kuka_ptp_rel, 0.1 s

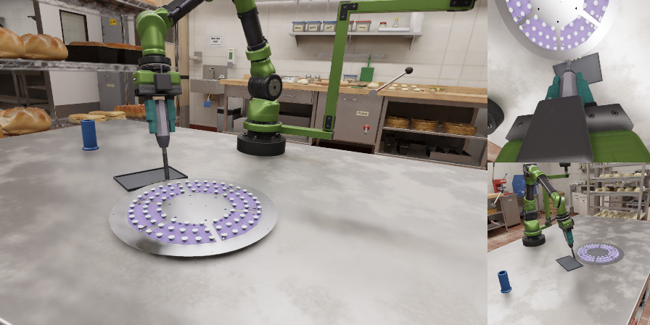R joints 26 20 6 105 -5 62 -102, 402 -105 129, 11 18 -98, 85 -53 0, 30. Camera 933 319 263, -88 -36 -30, -39 92 5

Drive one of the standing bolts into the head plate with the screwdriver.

PTP_REL {A1 -0.03, A2 -0.24, A3 0.02, A4 0.15, A5 -0.02, A6 0.09, A7 0.04}
GRIP(0.7)
